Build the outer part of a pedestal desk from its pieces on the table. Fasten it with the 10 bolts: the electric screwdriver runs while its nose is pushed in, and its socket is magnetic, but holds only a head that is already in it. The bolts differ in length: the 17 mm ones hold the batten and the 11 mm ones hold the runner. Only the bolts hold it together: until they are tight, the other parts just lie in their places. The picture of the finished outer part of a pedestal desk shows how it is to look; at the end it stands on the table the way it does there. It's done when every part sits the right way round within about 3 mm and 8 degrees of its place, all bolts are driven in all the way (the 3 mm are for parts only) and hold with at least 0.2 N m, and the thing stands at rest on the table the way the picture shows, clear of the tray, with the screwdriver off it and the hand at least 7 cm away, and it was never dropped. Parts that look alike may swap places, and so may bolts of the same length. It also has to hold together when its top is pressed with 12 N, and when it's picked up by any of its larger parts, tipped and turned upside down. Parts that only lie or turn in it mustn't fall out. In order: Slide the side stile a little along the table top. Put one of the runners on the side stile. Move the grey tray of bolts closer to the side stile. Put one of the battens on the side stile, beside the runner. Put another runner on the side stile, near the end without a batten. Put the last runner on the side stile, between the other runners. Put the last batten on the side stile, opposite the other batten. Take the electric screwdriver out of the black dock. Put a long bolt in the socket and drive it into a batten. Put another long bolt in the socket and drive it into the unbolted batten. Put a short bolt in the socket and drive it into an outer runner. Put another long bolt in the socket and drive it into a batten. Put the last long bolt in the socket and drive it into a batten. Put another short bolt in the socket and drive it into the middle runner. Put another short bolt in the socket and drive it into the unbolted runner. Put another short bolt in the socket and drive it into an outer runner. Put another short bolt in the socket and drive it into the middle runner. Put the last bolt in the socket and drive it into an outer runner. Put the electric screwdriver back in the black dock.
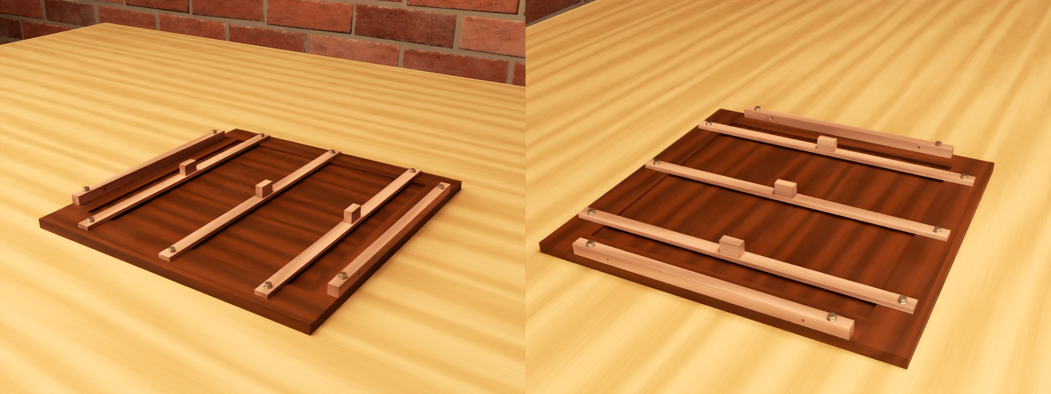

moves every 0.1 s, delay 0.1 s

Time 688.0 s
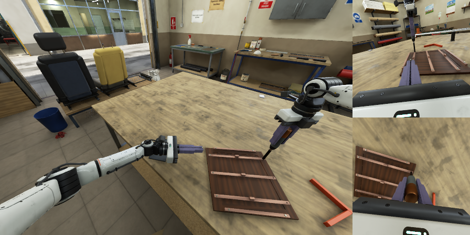C539 R617602337504600505600496507030e619532260 L537624338599513504504499400002e417591284

R488501500500500489500
R486502500500500488500
R486503500500501487500
R485504500500501487500
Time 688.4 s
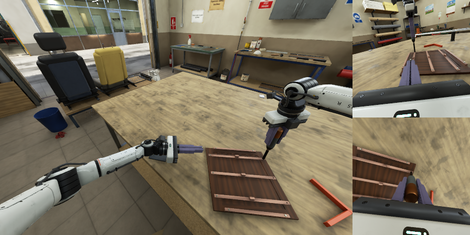C539 R611603337522597505597477507030e617530263 L537624338599513504504499400002e417591284

R486505501499500487500e483495515
R487505501499500488500
R488505501499500489500
R490503501500500491500
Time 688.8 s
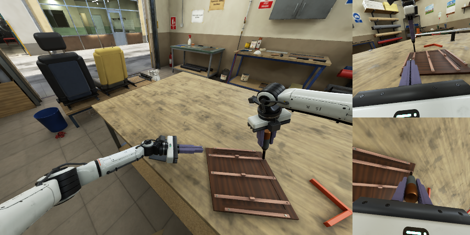C539 R604605337541591504591459506030e610528269 L537624338599513504504499400002e417591284

R494500500500500495500
R497496500500500498500
R499491500
R499488500
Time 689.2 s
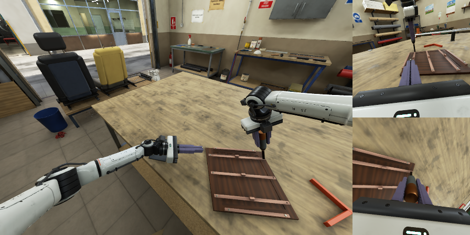C539 R601604337548588503587452506030e605528273 L537624338599513504504499400002e417591284

R497486500
R492485499
R479482500500500503500
R467480501500500507500
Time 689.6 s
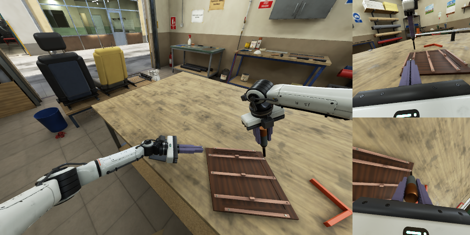C539 R598598337547588504588453506030e605525272 L537624338599513504504499400002e417591284

R460481501500500509500
R456482501500500509500
R454483502500500509500
R452483503500500510500
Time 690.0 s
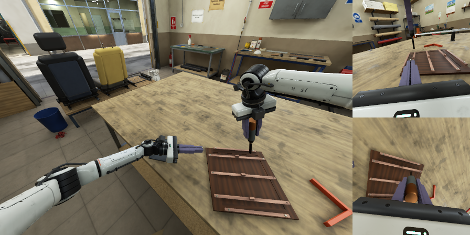C539 R583591337537593504593463506030e601522274 L537624338599513504504499400002e417591284

R453484502500500510500
R454484501500500509500e484492506
R454483501500500509500
R453482501500500509500
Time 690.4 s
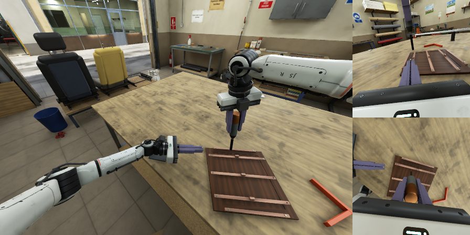C539 R560583338521598503598479506030e594519277 L537624338599513504504499400002e417591284

R453483501500500510500
R455485502500500509500
R462491501500500508500
R471498500501500506500
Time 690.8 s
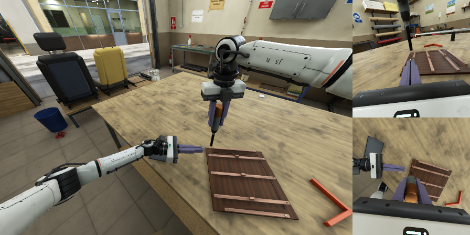C539 R542577339508600503599491506030e586517281 L537624338599513504504499400002e417591284

R485502500
R496504501500500501500
R501503501
R501501500
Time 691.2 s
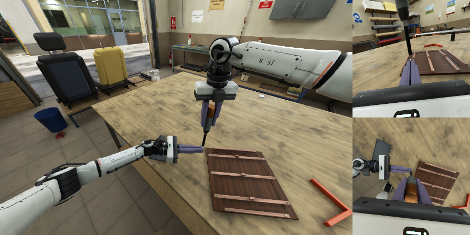C539 R535577339503600503600497506030e583518282 L537624338599513504504499400002e417591284

hold
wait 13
L500499499
L500499498
L500497498
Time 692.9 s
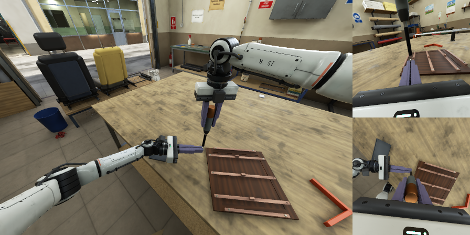C539 R535578339503600503600497506030e583519282 L537624338599513504504499400002e417591284

L500495498
L499494499e496495504
L499494500
L500494500
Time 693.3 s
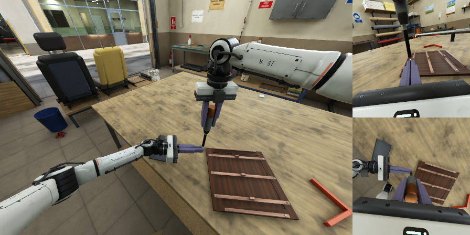C539 R535578339503600503600497506030e583519282 L537622337599513504504499400002e415590285

L500496500
L500497500
L500496500
L500496499
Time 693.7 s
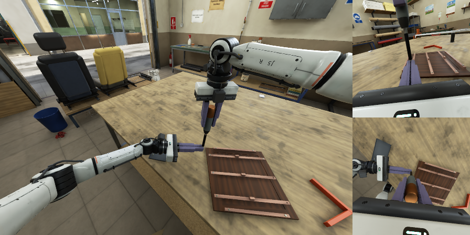C539 R535577339503600503600497506030e583519282 L537621337599513504504499400002e414589285

L501496499
L501495500
hold
L501495500
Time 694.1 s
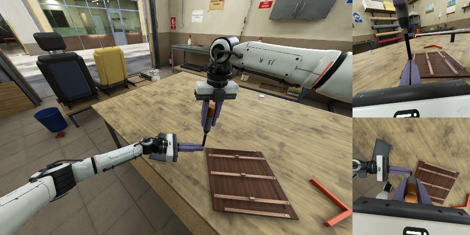C539 R535577339503600503600497506030e583518282 L537620337599514504505499400002e414588286

hold
L501496500500500498500
L501496500500500496500
L501496500501500494500
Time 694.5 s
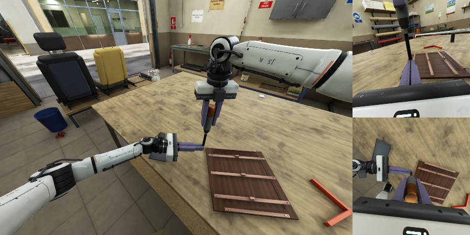C539 R535577339503600503600497506030e583518282 L537619337599513504504499400002e414588286

L501496500501500494500
L501498500500500495500
L501500500500500496500
L500502500
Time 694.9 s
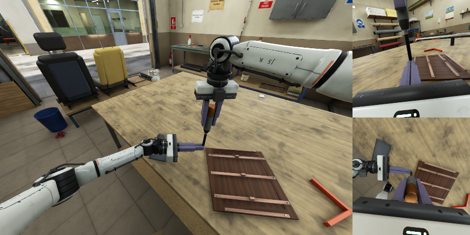C539 R535577339503600503600497506030e583518282 L538618337600506504504499400001e416592283

L500503500
hold
hold
hold
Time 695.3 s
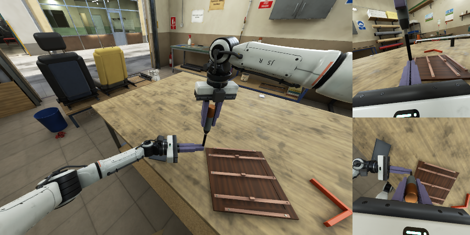C539 R535577339503600503600497506030e583518282 L538619338600504504504499400002e418593283

hold
hold
hold
hold
hold
hold
L500500500
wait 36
L500500500500500500514
L500500500500500500508
hold
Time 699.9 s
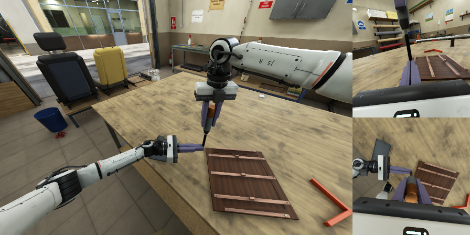C539 R535577339503600503600497506030e583519282 L538619337600505504504499400005e418593283

hold
hold
hold
L499501499
L493502499
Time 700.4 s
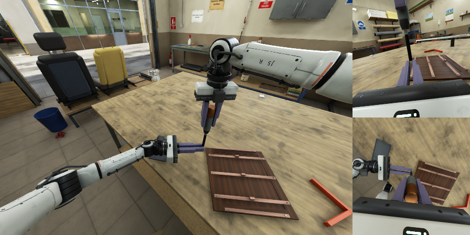C539 R535577339503600503600497506030e583519282 L538619338600504504504499400009e418593283

L486502499
L483503499
R502499499 L483503500499500501500
R511501496 L485503500495502504500
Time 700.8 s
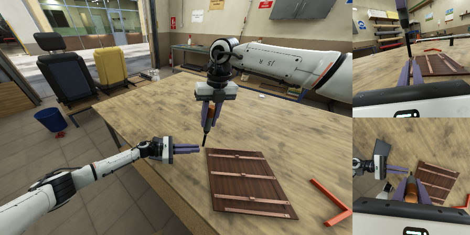C539 R535577339503600503600497506030e583519282 L533621337600505504504499400009e414593281

R521503492 L486504500490503508500
R533505489 L485505500484503514500
R542506486 L481507500480503518500
R545507484 L477508500480502519500
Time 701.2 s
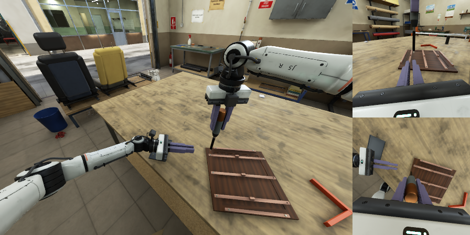C539 R546579335503600504600497506030e592519278 L524623337598521498502480402009e408585285

R545507484 L476507500480500520500
R545507484 L476505500480499521500
R545507484e531503475 L477505500480498522500
R545508484 L477505500481496522500
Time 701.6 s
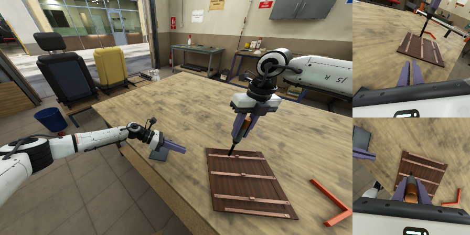C539 R564583329503600504600497506030e609522268 L515626336589544489511456411009e403568293

R545507485 L475505501482495522500
R545507485 L474506501483494523500
R546506485 L475506501484493524500
R545507485 L475505500485492524500e515472513
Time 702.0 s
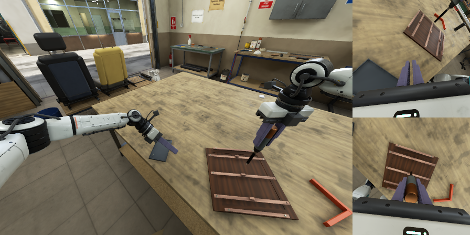C539 R587587321503600504600497506030e621525256 L501629336568570478539440430009e405555299

R544508484 L475504501487491524500
R544508484 L474504501489490524500
R543508483 L474503501489489525500
R534508486 L474503501491489525500
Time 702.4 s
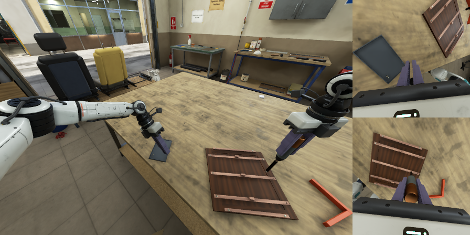C539 R607592314503600504600497506030e630529244 L489631336543585471569448449009e411544304

R524509491500500500500 L474503502493489525500
R512509496 L473503502494488526500
R503509499 L473504501495488526500
R500507500 L475505501497489524500
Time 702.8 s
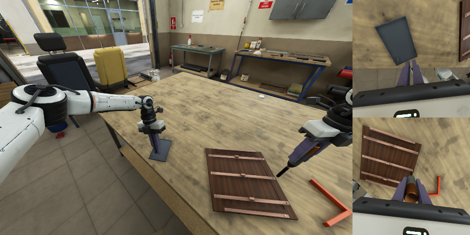C539 R616595311502600504600498506030e633531237 L479632336518593467590471467009e421538308

R499504501 L478507501499490521500
L486511501500494513500
L495514500e510504502
L499509499
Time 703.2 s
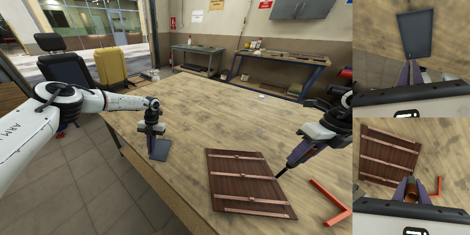C539 R616598311503600504600497506030e633532237 L469635337495593465598498481009e430537310

L500503499
hold
hold
hold
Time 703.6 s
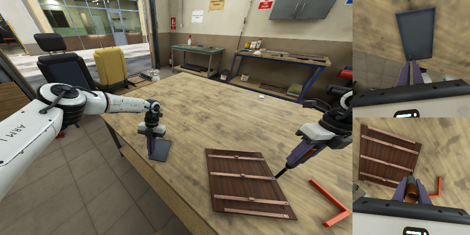C539 R616599311503600504600497506030e633532237 L469638336494593465598499481009e431538310

hold
hold
hold
hold
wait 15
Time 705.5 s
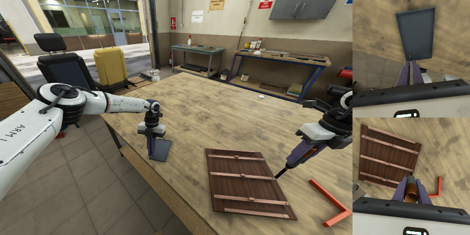C539 R616598311503600504600497506030e633532237 L469638336494593465598499481009e431538310

hold
hold
hold
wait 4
R500500501
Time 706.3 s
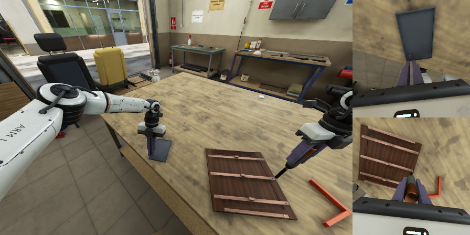C539 R616598311503600504600497506030e633532237 L469638336494593465598499481009e431538310

R500500503
R499501503
R499502503
R500503502
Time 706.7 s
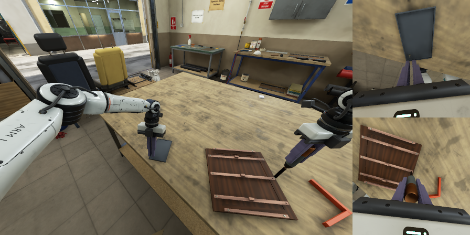C539 R616599312502600504600497506030e633532238 L469638336494593465598499481009e431538310

R500502501
R500501500 L500503500
R500501500 L500508500500499500500
R500501500 L500510500
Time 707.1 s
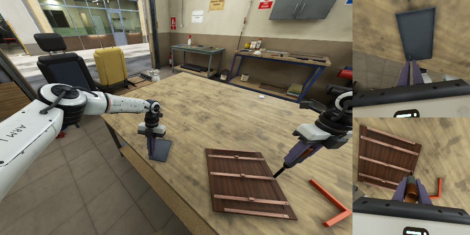C539 R616600313503600504600497506030e632533239 L469639336494593465598499481009e431539310

R500501500 L500509500500499500500
R500501499 L500507500
R500502499 L500505500
R500503500 L500503500
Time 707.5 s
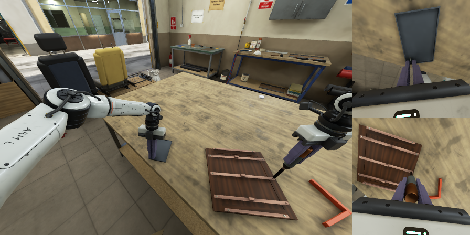C539 R616601312503600504600497506030e632533239 L469643336495593465598499482009e432541310

R500503500 L500504500
R500502501
L500504500
R500500500
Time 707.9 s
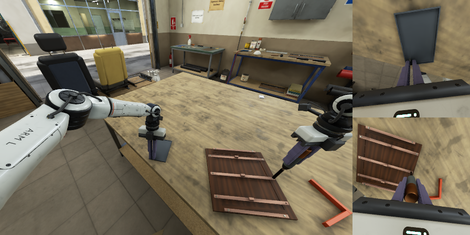C539 R616603313503600504600497506030e632534239 L469644336495593465598499482009e433542310

hold
L499501500500500500491
hold
hold
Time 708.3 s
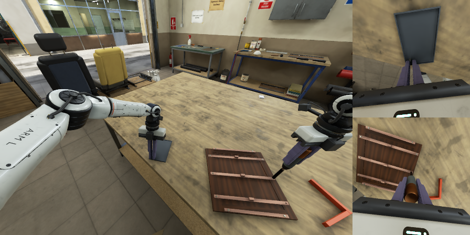C539 R616603313503600504600497506030e632534239 L469644336495593465598499482009e433542311

L500501500
hold
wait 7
R500500500 L500500501
R500502499 L502495503
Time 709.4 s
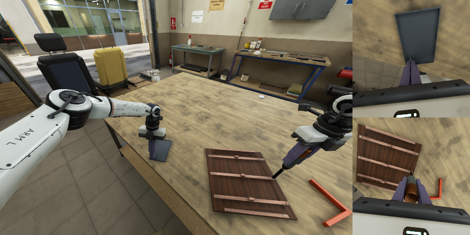C539 R616603313503600504600497506030e632534239 L469644337495593465598499482002e433542311

R500505498 L505490505500503500500
R500507498 L506491508502514499500
R500507498 L506495509503525499500
R499506498 L506497509503530499500
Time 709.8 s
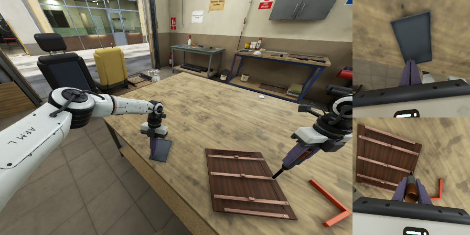C539 R616603313503600505600497506030e633534239 L471641339491594467595498468002e435541311

R499506498 L506499510502531499500
L507500512501530500500
R500507498 L507501512500530501500
L507500513500530502500
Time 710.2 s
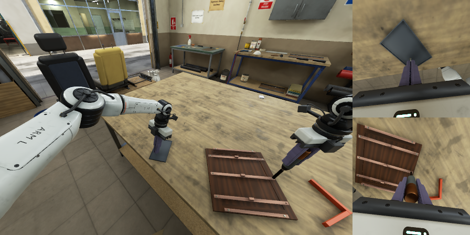C539 R616604312503600505600496506030e633534238 L472641345478595477569499428002e442541311

R501507497 L508501512499528503500
R501507498 L507503510499523503500
L505506508499516502500
R501507499 L503507505499508500500
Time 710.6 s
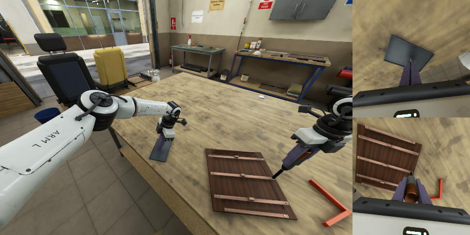C539 R616604312503600505600497506030e633534238 L474641350467594486537499407002e451543311

L501507502500502500500
R500507499 L501505501
L501504500500500500514
L500502500500500500508e498505500
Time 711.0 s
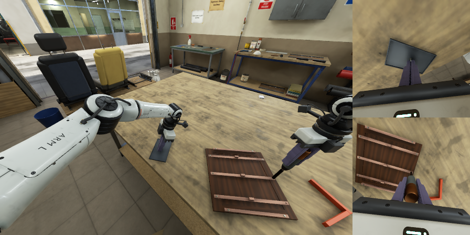C539 R616604313503600505600497506030e633534239 L475644351467593487533499406002e454546310

R501507498
hold
hold
hold
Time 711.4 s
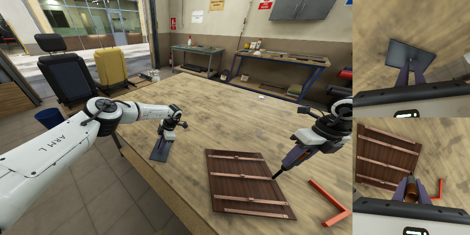C539 R616605313503600505600497506030e633535239 L475645351467593487533499406010e453547310

hold
hold
hold
R500507498 L500500501501500497500
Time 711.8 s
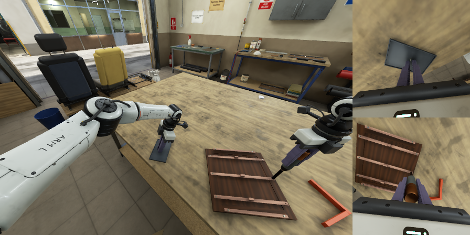C539 R616605313503600505600497506030e633535239 L475645351467593487533499406010e453547310

L500499501502500494500
L500498500502500492500
L501499500503500490500
L501500500503500489500
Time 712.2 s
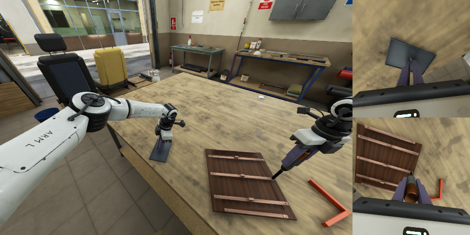C539 R616605312503600505600497506030e633535238 L475645351474596490533499405009e446544311

R500507499 L501501500503500489500
L501501500503500489500
L501502500503500490500
R501507498 L501502501502500492500
